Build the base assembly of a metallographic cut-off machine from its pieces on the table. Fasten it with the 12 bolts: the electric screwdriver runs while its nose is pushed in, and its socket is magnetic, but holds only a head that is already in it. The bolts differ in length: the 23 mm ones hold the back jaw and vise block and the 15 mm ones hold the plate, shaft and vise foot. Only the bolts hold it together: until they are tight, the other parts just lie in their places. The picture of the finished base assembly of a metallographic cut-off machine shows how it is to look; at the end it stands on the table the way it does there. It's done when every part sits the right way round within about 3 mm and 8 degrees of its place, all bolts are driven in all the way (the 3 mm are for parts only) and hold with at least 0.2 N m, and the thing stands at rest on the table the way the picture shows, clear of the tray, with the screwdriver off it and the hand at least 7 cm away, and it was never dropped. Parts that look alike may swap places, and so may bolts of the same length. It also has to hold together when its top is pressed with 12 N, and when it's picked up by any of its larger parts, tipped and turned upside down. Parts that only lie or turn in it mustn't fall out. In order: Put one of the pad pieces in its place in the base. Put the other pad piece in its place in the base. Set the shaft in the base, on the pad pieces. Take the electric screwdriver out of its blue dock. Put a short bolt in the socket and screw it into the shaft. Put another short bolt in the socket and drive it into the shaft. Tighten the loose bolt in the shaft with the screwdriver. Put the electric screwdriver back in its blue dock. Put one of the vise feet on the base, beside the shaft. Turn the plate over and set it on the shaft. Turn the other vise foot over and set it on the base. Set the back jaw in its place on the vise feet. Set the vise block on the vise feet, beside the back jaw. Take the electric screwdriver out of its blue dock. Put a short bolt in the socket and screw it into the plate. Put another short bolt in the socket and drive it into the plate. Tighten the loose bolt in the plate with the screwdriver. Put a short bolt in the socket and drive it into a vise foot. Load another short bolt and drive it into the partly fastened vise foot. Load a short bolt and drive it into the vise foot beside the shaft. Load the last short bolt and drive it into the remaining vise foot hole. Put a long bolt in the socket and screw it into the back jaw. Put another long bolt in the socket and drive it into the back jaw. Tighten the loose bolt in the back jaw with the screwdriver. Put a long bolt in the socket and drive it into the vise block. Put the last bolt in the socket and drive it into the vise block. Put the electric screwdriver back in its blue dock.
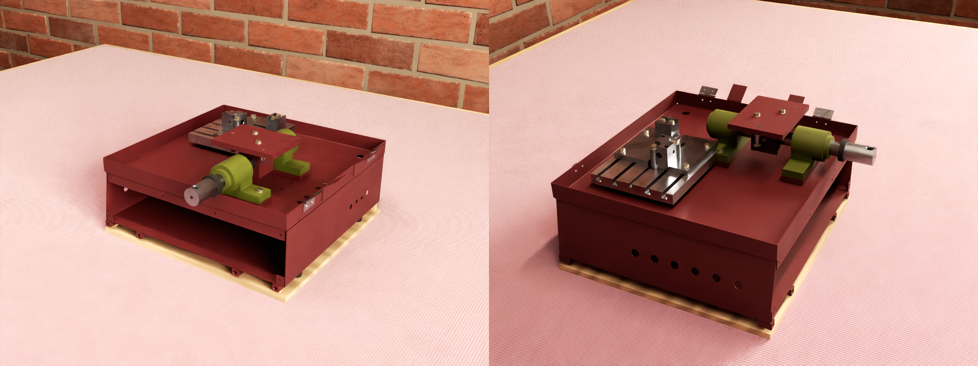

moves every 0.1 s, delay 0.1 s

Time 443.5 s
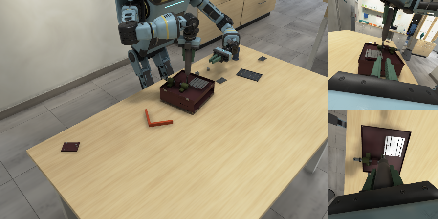C539 R530694595500600501596500472036e455647578 L567716632428508431431499572013e605703747

hold
R500503499
hold
hold
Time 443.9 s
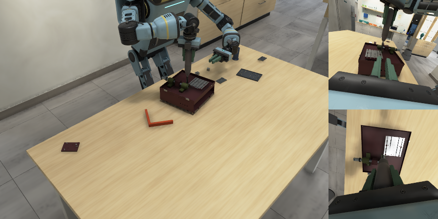C539 R530694595500600501596500472036e455647578 L567716632428508431431499572013e605703747

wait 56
R500502500 L501500501
R501493500 L507499507501500499500
R502483501 L516497516504500497500
R511477508 L527493526509500491500
